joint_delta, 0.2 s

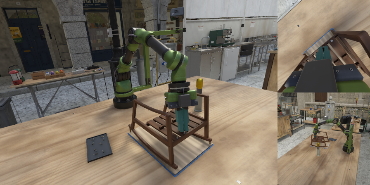R joints -7 40 -10 74 -15 61 7, 568 -14 127, 25 -10 -96, -40 -92 0, 6. Camera 871 -317 416, -84 41 -35, 47 88 -9

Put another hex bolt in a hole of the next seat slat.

R500502500501501498501494
